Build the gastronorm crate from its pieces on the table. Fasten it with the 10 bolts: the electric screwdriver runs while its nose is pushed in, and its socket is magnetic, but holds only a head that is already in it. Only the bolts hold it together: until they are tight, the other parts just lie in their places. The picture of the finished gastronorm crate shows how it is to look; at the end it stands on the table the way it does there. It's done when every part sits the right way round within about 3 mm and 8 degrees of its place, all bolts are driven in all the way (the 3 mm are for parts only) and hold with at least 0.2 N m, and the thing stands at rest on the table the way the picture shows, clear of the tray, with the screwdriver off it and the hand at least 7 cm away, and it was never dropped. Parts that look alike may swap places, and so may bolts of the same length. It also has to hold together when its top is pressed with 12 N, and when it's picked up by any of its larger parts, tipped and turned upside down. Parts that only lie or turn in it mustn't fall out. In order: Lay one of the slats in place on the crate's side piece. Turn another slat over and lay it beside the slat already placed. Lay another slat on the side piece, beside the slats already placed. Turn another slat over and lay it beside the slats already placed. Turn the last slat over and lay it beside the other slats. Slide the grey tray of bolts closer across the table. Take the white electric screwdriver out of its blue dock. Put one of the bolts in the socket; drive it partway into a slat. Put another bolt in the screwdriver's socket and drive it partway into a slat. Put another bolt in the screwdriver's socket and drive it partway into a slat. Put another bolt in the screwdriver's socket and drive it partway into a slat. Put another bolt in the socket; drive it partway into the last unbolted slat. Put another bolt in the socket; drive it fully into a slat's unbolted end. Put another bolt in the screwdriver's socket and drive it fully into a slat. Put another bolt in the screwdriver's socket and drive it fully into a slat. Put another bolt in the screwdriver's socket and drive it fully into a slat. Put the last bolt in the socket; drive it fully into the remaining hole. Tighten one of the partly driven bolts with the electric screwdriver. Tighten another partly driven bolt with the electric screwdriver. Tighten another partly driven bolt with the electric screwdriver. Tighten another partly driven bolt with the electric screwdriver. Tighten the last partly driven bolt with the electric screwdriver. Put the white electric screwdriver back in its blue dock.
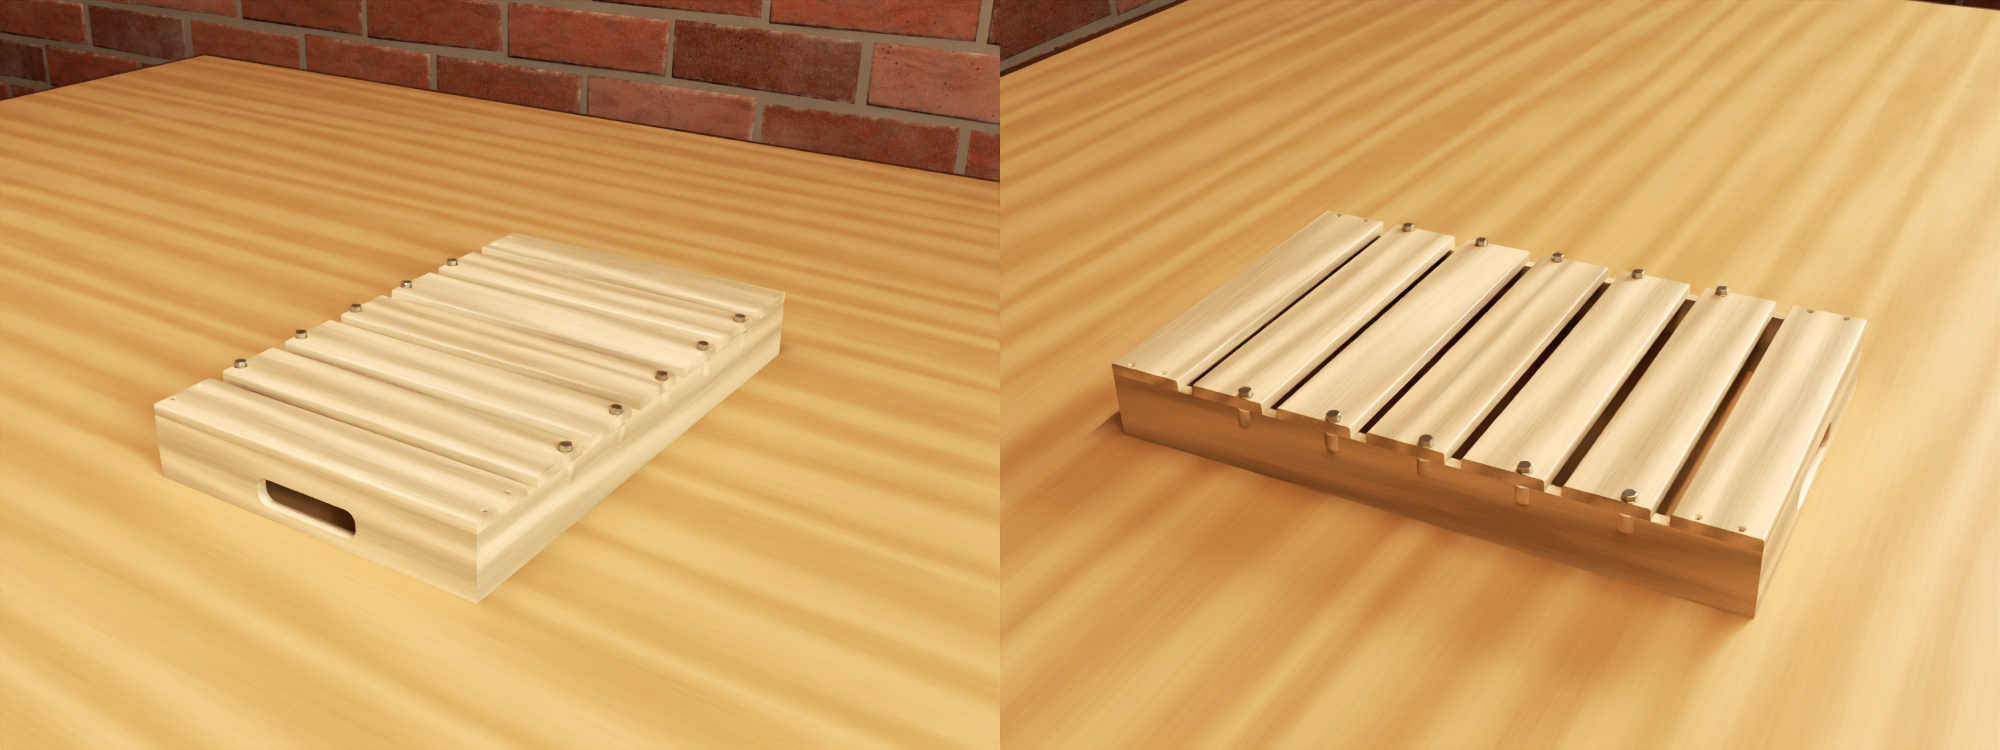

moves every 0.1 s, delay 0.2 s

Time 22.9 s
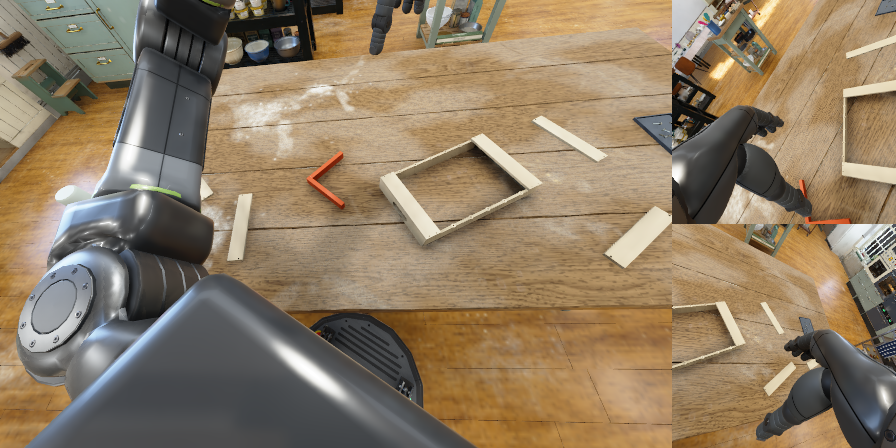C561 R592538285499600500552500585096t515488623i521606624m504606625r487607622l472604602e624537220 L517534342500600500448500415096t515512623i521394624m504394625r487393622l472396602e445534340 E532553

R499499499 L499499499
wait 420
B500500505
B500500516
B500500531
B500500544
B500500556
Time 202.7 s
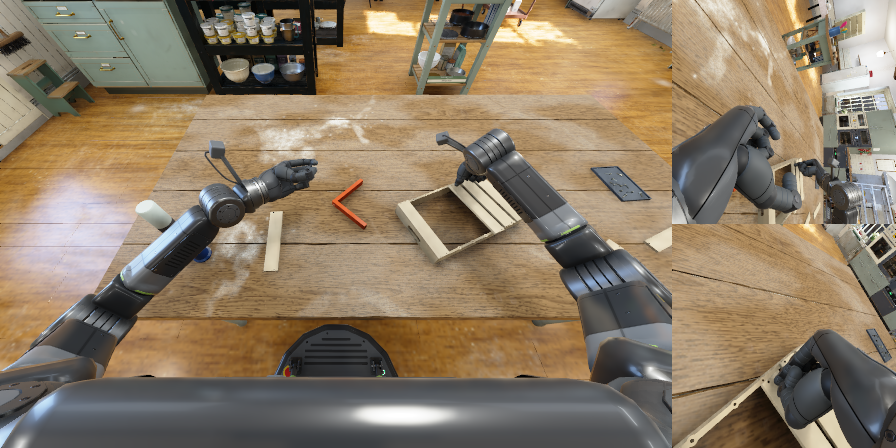C558 R592627368499600500564501577000t521544580i517548625m506544574r490541566l478539559e610589277 L488590347598486511503453412030t515484607i516422607m506456574r490460566l478461560e392605263 E500553

R497499502
R496499502
R496499501
R498499501
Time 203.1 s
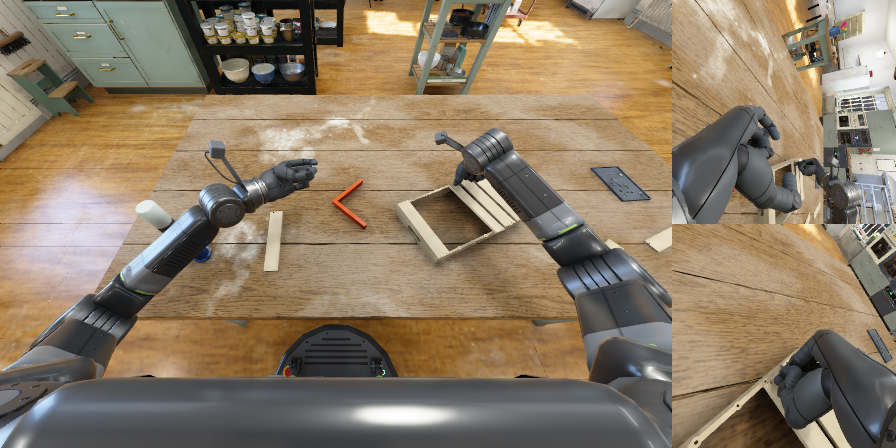C558 R590627369499600500564501577000t521544580i517548625m506544574r490541566l478539559e608589278 L488590347598486511503453412030t515484607i516422607m506456574r490460566l478461560e392605263 E500553

R499499500
R499499500
hold
hold
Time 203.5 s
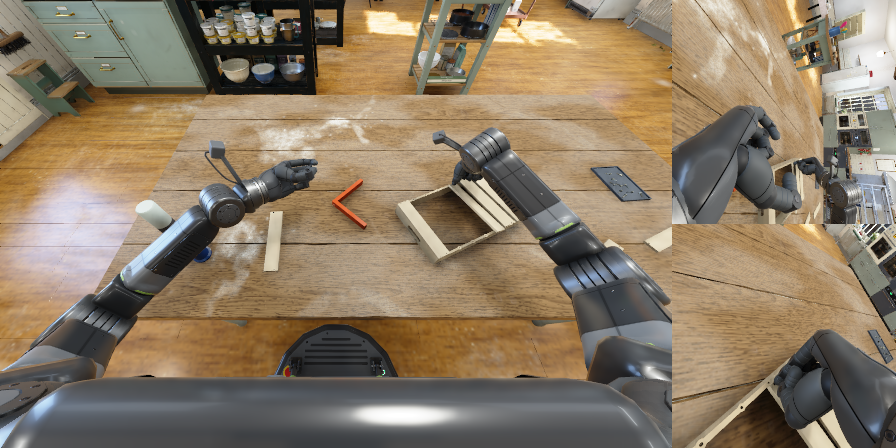C558 R590628369499600500564501577000t521544580i517548625m506544574r490541566l478539559e608589278 L488590347598486511503453412030t515484607i516422607m506456574r490460566l478461560e392605263 E500553

hold
hold
R499497499
R499495499
R499487499
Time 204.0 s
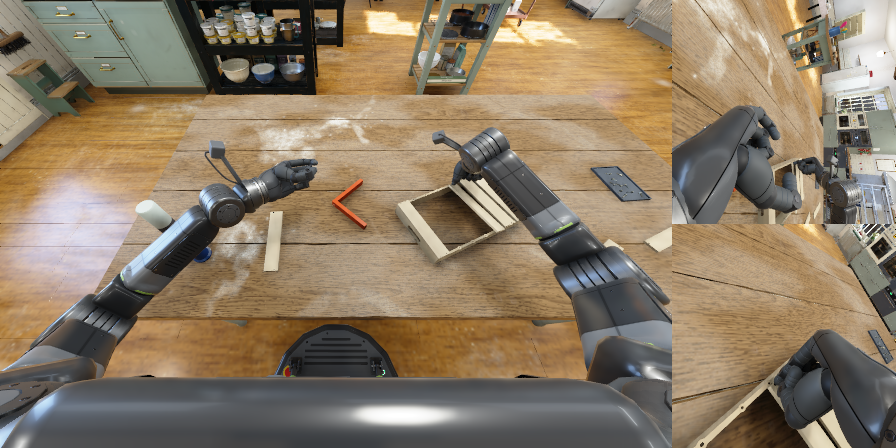C558 R590627369499600500564501577000t521544580i517548625m506544574r490541566l478539559e608589278 L488590347598486511503453412030t515484607i516422607m506456574r490460566l478461560e392605263 E500553

R499476499
R499470499
R500472499
R500480499
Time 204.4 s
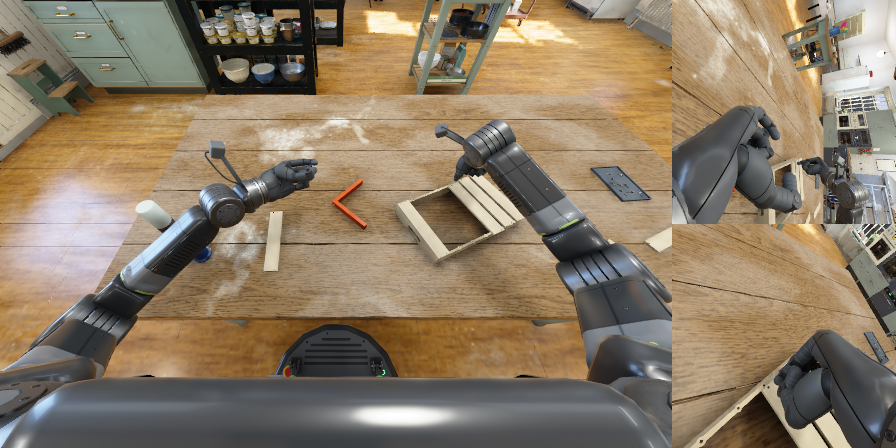C558 R589620369499600500564500577000t521544580i517548625m506544574r490541566l478539559e608587280 L488590347598486511503453412030t515484607i516422607m506456574r490460566l478461560e392605262 E500553

hold
hold
hold
hold
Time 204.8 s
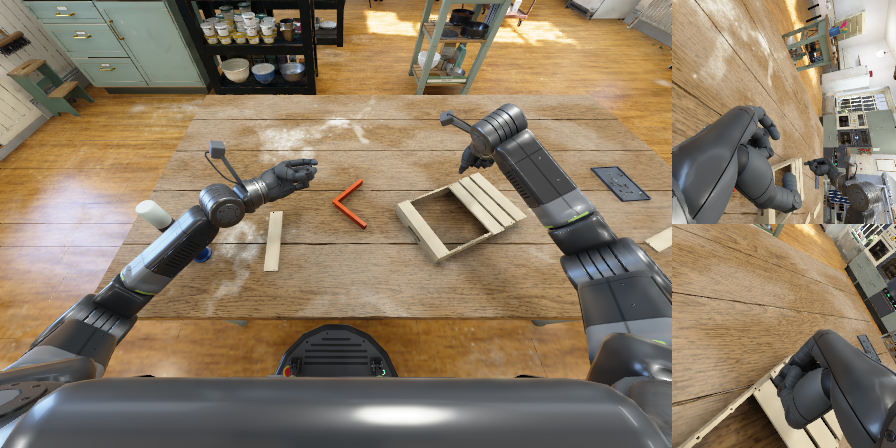C558 R590615369499600500564501577000t521544580i517548625m506544574r490541566l478539559e609585281 L488590347598486511503453412030t515484607i516422607m506456574r490460566l478461560e392605263 E500553

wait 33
R501498496500501500500
R503497492499502501500
R507498483497503504500
R512499472496504507500
R518502462497504509500
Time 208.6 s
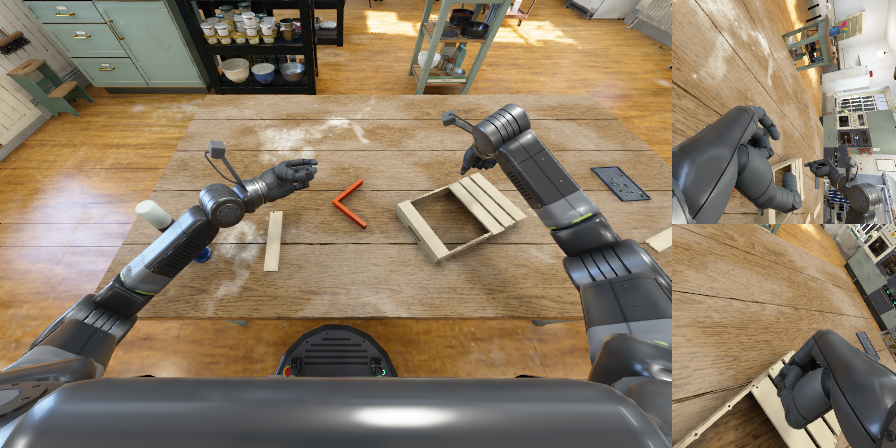C558 R591615366497600498566503575000t521544580i517548625m506544574r490541566l478539559e610585279 L488590347598486511503453412030t515484607i516422607m506456574r490460566l478461560e392605262 E500553

R523503456500501509500e533491454
R525505453502498506500
R525507453503496502500
R522510455503496496500
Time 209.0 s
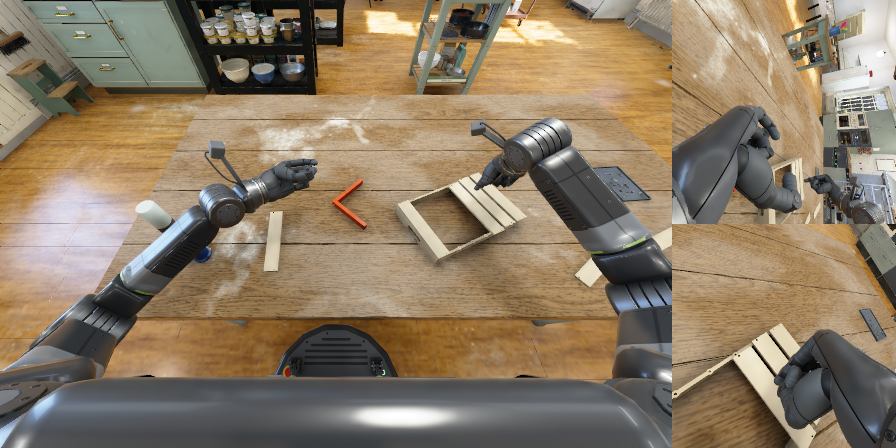C558 R599616349486599498567511574000t521544580i517548625m506544574r490541566l478539559e623582261 L488590347598486511503453412030t515484607i516422607m506456574r490460566l478461560e392605262 E500553

R518511459502497492500
R511512466501498490500
R505513475500499492500
R502513485499500495500
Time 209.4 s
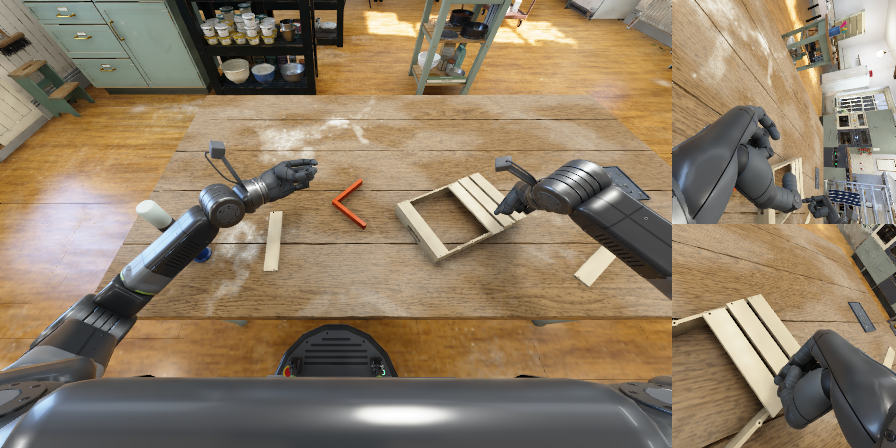C558 R606623332495600501564503577000t521544580i517548625m506544574r490541566l478539559e631571243 L487591346598486511503453412030t515484607i516422607m506456574r490460566l478461560e390607263 E500553

R501511493
R500508498500500499500
R500504500
R499501500
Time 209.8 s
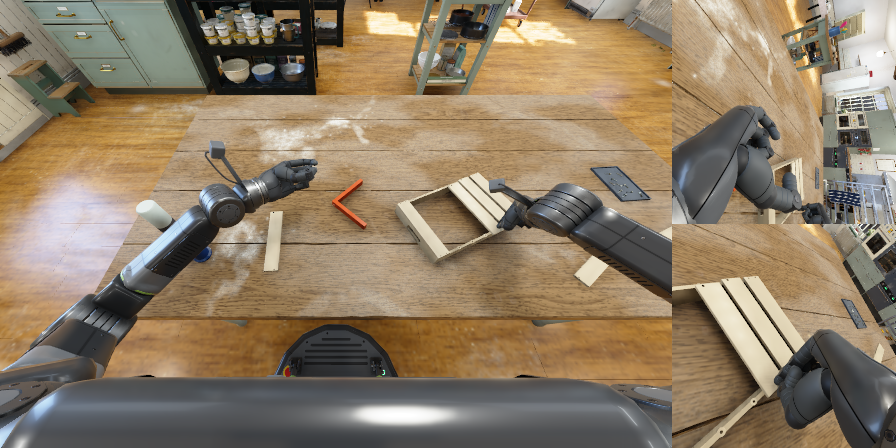C558 R608628328500600500564500577000t521544580i517548625m506544574r490541566l478539559e632570241 L487591347598486511503453412030t515484607i516422607m506456574r490460566l478461560e391607263 E500553

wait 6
R500500500
hold
hold
R499499499
hold
R499500500
R499500501
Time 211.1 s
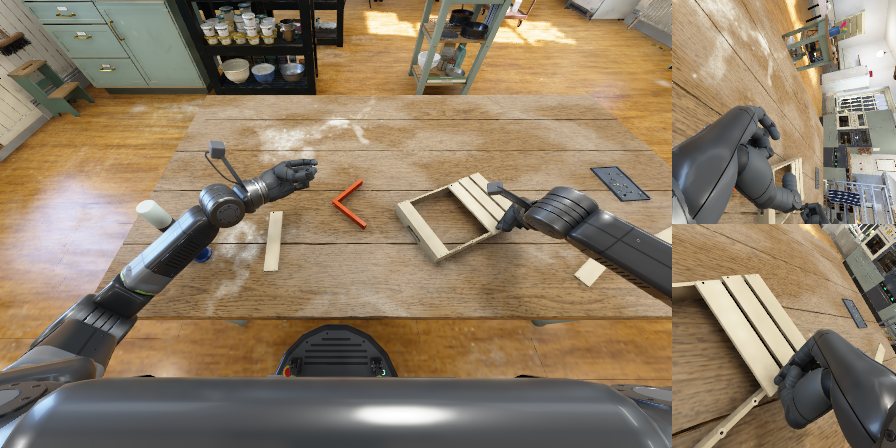C558 R608628328500600501564500577000t521544580i517548625m506544574r490541566l478539559e632570240 L487591346598486511503453412030t515484607i516422607m506456574r490460566l478461560e391607263 E500553

R499499502
R498499503i500501500
R498500504
R498500504
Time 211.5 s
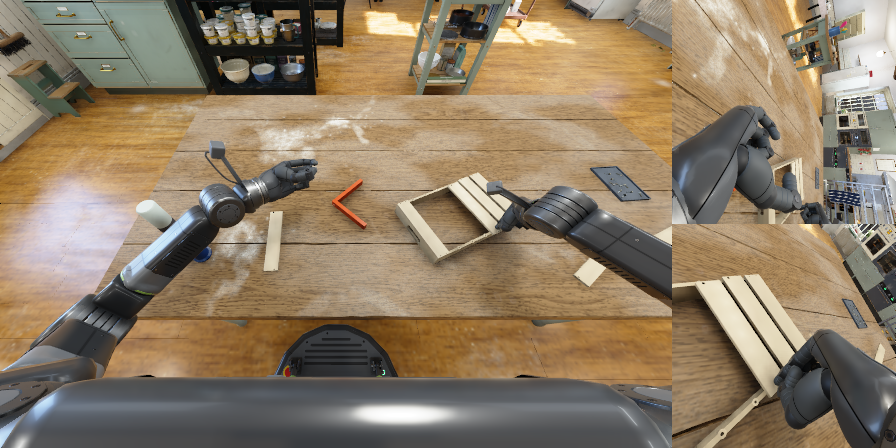C558 R607628329500600500564500577000t521544580i517547624m506544574r490541566l478539559e631571241 L487591347598486511503453412030t515484607i516422607m506456574r490460566l478461560e391607263 E500553

R499499503
hold
R499499501
Ri500502501
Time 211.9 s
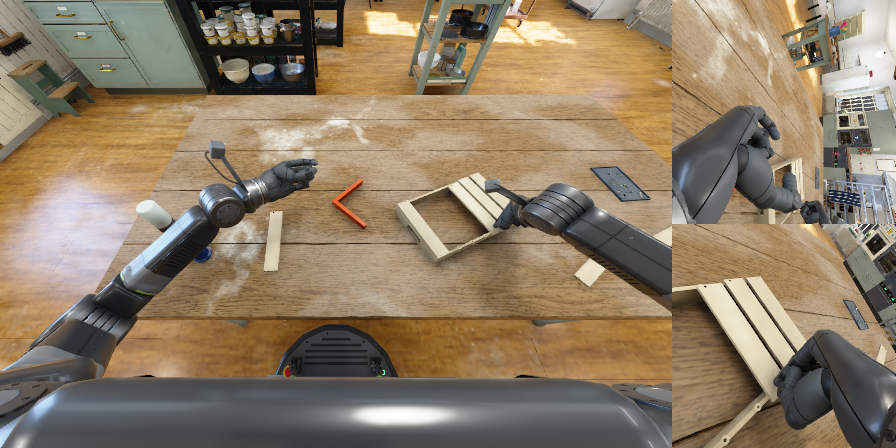C558 R607629330500600500564500577000t521544580i518546624m506544574r490541566l478539559e631573242 L487591346598486511503453412030t515484607i516422607m506456574r490460566l478461560e391607263 E500553

hold
hold
Ri499502501
R499499500e497510498
R500497500i499502501
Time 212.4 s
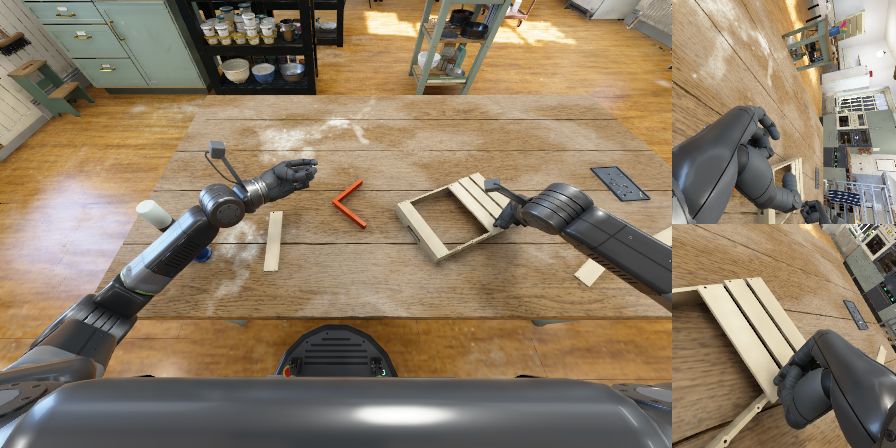C558 R607629330500600501564500577000t521544580i518547624m506544574r490541566l478539559e631573242 L487591346598486511503453412030t515484607i516422607m506456574r490460566l478461560e391607263 E500553

R500490499i500501500
R499479499
R499472499
R500472500
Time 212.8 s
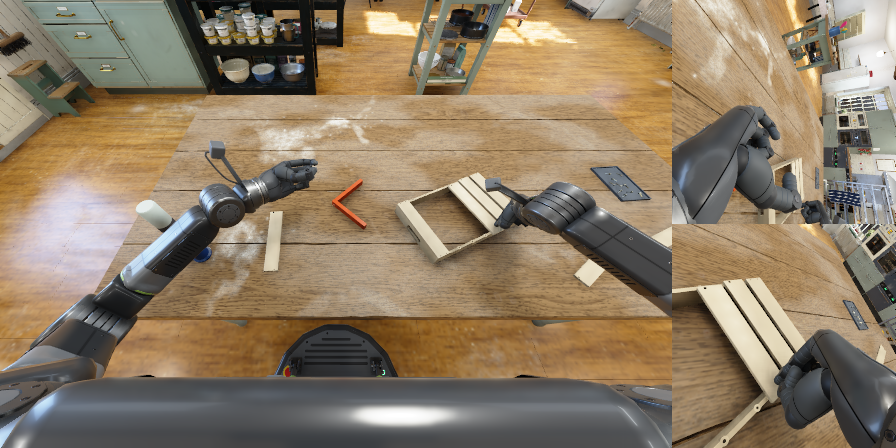C558 R607626330500600501564500577000t521544580i517547624m506544574r490541566l478539559e630574241 L488591346598486511503453412030t515484607i516422607m506456574r490460566l478461560e390607263 E500553

R500479500i500502501
R500489500
hold
hold
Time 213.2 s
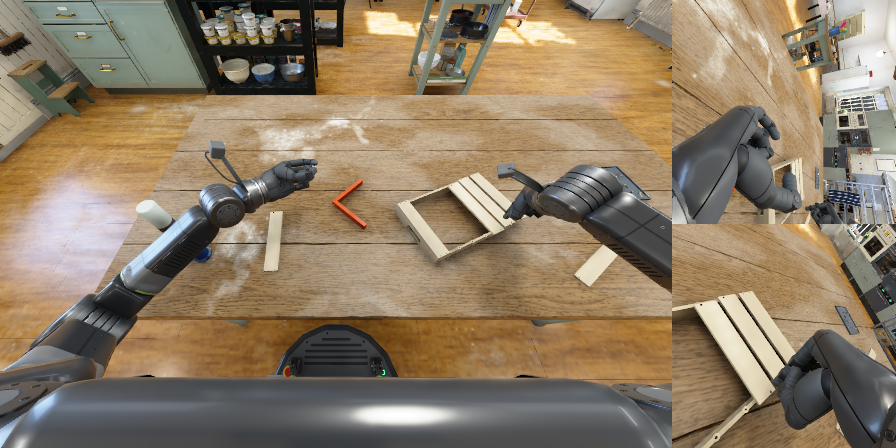C558 R607617330500600501564500577000t521544580i518546624m506544574r490541566l478539559e631570242 L487591346598486511503453412030t515484607i516422607m506456574r490460566l478461560e391607263 E500553

hold
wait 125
R500500498
R501503496
R502508492
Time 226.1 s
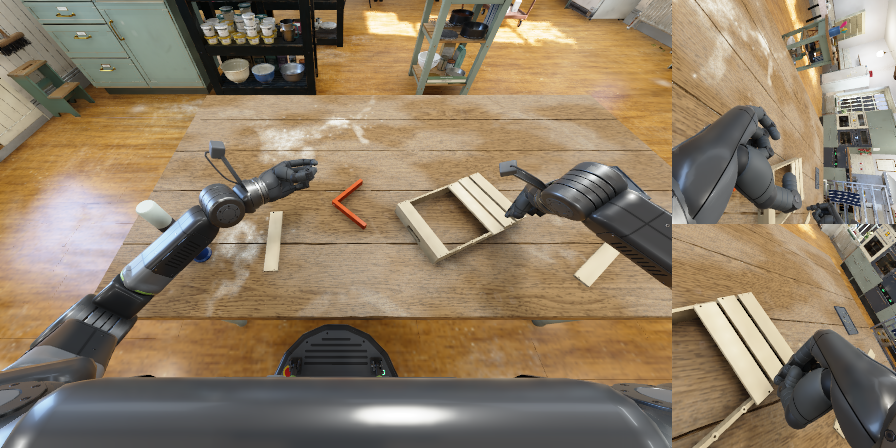C558 R607617330500600501564500577000t521544580i518548625m506544574r490541566l478539559e632570242 L487591346598486511503453412030t515484607i516422607m506456574r490460566l478461560e390607263 E500553

R504514488
R505518486
R505520488
R503519492
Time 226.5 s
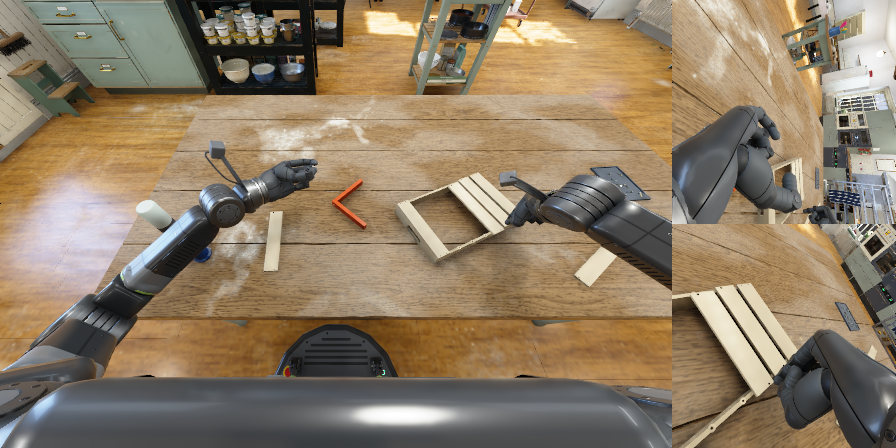C558 R609622326500600501564500577000t521544580i518548625m506544574r490541566l478539559e633564238 L487591346598486511503453412030t515484607i516422607m506456574r490460566l478461560e390607263 E500553

R501516496
R499512499
R498508499
R498505499
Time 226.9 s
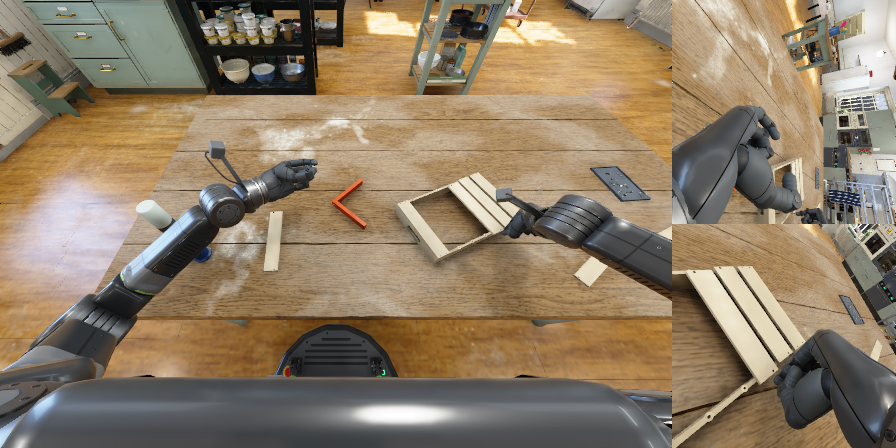C558 R610630324500600501564500577000t521544580i518548625m506544574r490541566l478539559e633564237 L487591347598486511503453412030t515484607i516422607m506456574r490460566l478461560e390607263 E500553

R499502500
hold
hold
hold
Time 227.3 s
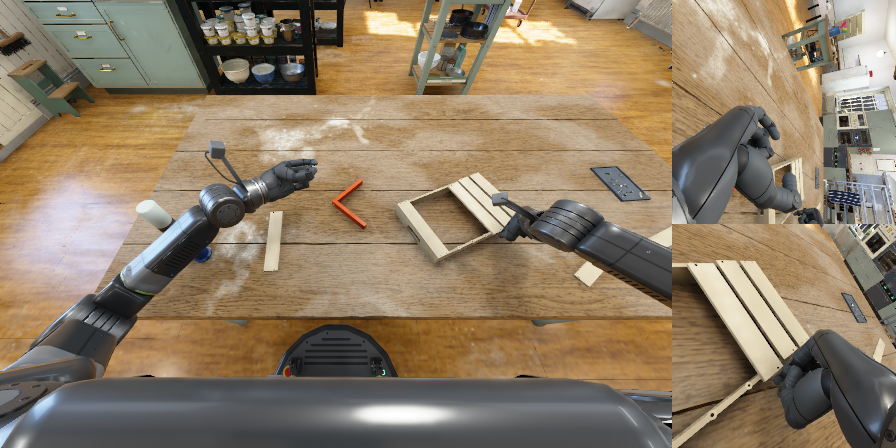C558 R610631323500600501564500577000t521544580i518548625m506544574r490541566l478539559e633566237 L487591346598486511503453412030t515484607i516422607m506456574r490460566l478461560e390607263 E500553

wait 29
R498499500
R498498501
R498498502
R498498502
hold
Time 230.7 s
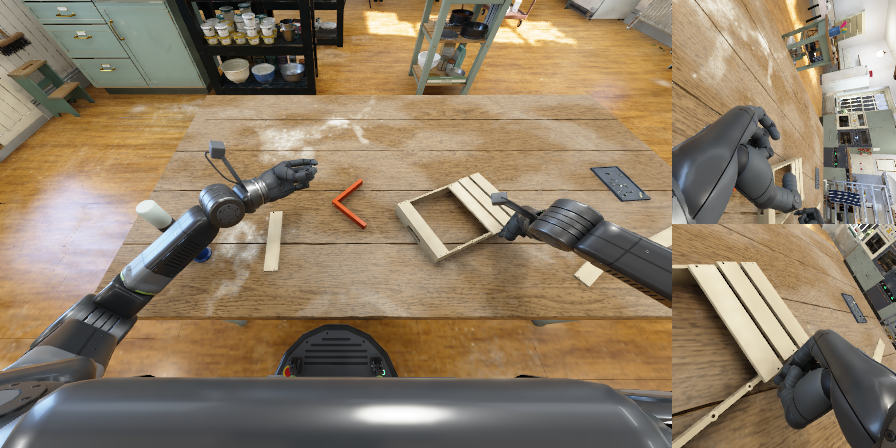C558 R610631324500600501564500577000t521544580i518548625m506544574r490541566l478539559e633567237 L487591346598486511503453412030t515484607i516422607m506456574r490460566l478461560e390607263 E500553

R498499501
hold
R498498501
R499498500
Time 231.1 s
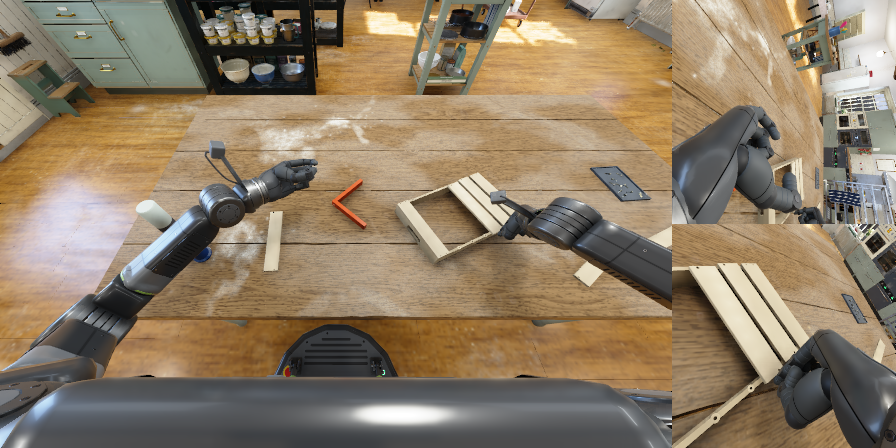C558 R609631324500600501564500577000t521544580i518548625m506544574r490541566l478539559e632568237 L487591346598486511503453412030t515484607i516422607m506456574r490460566l478461560e390607263 E500553

hold
hold
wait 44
R499499501
hold
